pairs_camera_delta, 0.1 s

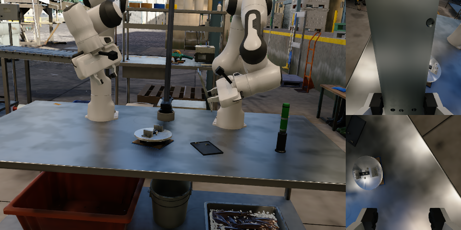R -250 -140 1285, 41 88 24, -59 46 -67, 58. L 149 -75 1360, -94 27 19, 4 -47 88, 43. Camera 1309, 4 -96 -27

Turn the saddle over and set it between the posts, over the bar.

R: position x=+35 y=+24 z=+18 rotation rx=-2.1 ry=+3.1 rz=-19.2 grip=+3 | L: position x=-49 y=+9 z=+6 rotation rx=+4.4 ry=-2.4 rz=+3.6 grip=-10
